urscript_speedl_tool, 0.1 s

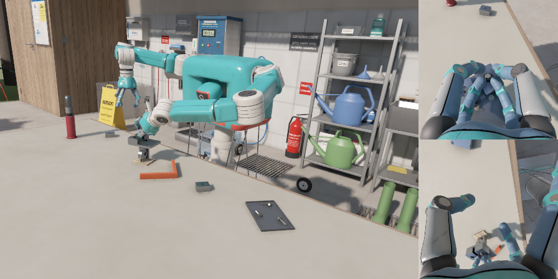R -359 290 1345, 1 100 0, 98 -1 -21, 54, tips 0 -33 123, 96 0 109, 0 34 123, -96 0 108. L -248 345 1134, -52 53 67, 33 -60 73, 15, tips 0 14 123, 15 0 123, 0 -14 123, -14 0 123. Base. Camera 470, 2 31 95, 100 -6 0

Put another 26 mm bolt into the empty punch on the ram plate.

speedl(in_tool([0.000, 0.000, 0.000, 0.00, 0.00, 0.00]), a=5) # right
rq_move(146) # right
set_thumb([0.000, 0.000, 0.000]) # right
set_index([0.000, 0.000, 0.000]) # right
set_middle([0.000, 0.000, 0.000]) # right
set_ring([0.000, 0.000, 0.000]) # right
speedl(in_tool([-0.005, -0.007, -0.022, 0.00, 0.00, 0.00]), a=5) # left
rq_move(224) # left
set_thumb([0.000, 0.000, 0.000]) # left
set_index([0.000, 0.000, 0.000]) # left
set_middle([0.000, 0.000, 0.000]) # left
set_ring([0.000, 0.000, 0.000]) # left
set_base([0.000, 0.000, 0.00])
